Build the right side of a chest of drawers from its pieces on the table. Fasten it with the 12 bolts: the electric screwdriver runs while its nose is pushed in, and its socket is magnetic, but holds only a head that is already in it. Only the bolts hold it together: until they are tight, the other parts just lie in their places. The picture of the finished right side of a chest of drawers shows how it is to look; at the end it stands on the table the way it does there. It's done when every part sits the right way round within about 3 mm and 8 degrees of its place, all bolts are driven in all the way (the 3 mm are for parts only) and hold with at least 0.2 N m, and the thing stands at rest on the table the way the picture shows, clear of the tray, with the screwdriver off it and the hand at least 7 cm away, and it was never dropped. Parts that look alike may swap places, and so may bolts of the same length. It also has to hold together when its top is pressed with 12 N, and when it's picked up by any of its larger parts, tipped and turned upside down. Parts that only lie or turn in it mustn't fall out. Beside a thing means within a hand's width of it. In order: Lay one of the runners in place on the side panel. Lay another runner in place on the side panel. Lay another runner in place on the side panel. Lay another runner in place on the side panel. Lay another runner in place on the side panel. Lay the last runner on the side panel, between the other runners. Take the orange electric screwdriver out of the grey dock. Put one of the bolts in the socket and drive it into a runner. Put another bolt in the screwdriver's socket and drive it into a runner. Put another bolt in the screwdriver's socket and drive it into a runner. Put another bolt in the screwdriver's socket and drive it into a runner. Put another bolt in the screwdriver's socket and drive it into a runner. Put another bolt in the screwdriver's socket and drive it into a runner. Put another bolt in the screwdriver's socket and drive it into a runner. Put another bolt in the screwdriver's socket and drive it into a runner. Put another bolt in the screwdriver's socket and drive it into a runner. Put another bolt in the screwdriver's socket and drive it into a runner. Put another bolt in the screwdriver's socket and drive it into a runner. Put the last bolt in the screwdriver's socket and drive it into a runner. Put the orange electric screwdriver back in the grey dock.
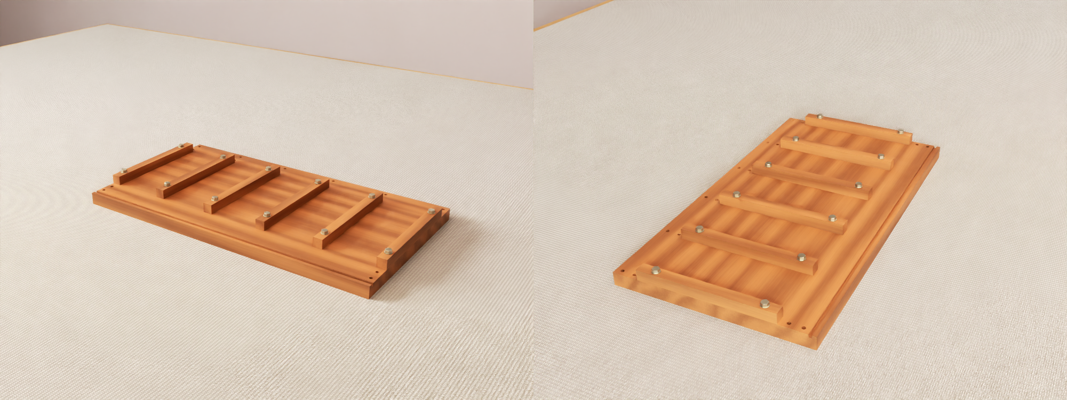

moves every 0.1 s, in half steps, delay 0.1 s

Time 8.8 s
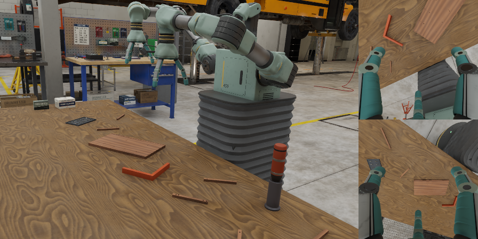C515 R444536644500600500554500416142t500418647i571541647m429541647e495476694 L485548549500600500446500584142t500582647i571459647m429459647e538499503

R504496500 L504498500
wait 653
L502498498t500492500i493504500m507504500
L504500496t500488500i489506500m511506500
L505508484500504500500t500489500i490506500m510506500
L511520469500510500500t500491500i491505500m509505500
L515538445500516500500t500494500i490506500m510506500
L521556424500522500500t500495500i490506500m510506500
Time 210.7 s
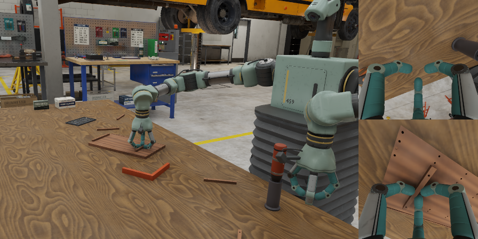C515 R461626566500600505412498547011t500484629i511507627m491506627e513554610 L584601420500600500445500584028t500522633i519489633m481489632e645520392

R502490500t500494504i509504506m488505506
R502480500i504502502m495502502
R502472500t500499501i501500500m500499500
R502470500t500501499m502499499
R502476500t500502499
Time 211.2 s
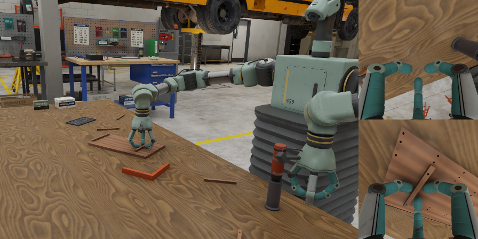C515 R461624566500600505412498548027t500478634i518510633m481511633e513553611 L584601420500600500445500584028t500522633i519489633m481489632e645520392

R502484500i499500500
hold
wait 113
Rt500498500i502501500m499501500
R502494500 L500498500
R504484498 L492502497500494500500
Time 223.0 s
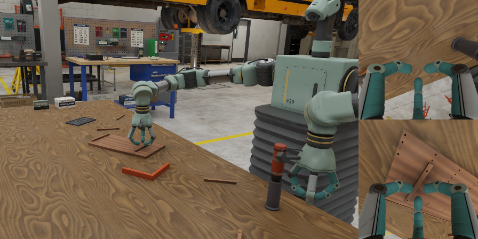C515 R461621566500600505412498548026t500479633i518511633m482510633e513552611 L584601420500600500445500584028t500522633i519489633m481489632e645520392

R508466497 L477506492500488500500
R521450488 L457514486500478500500
R542440474 L434522478500466500500
R566440458 L414528470500456500500
R589448444 L399534465500448502500
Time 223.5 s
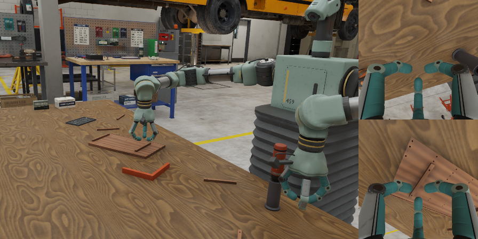C515 R463615565500600504412498547028t500478633i519511633m481511633e513549612 L578603419500600500438500578028t500522633i519489633m481489632e640521393

R606458433 L389538462500444502500
R617466428 L385540462500444502500
R621468424 L385540464500444502500
R623470420 L388540468498446502500
R623470420 L400536471498450502500
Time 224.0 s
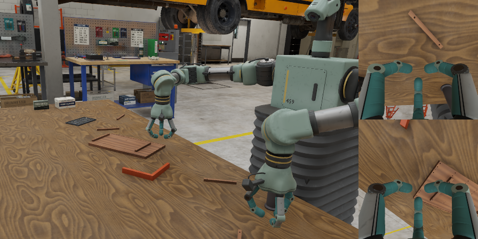C515 R485607551499600505412497548028t500478633i519511633m481511633e513547613 L555611411500600501412500548028t500522633i519489633m481489632e622528396

R621470422 L418530477498458502500
R611472429 L441520481500470502500
R596476440 L465512487500482502500
R572482454e484512452
R547488470
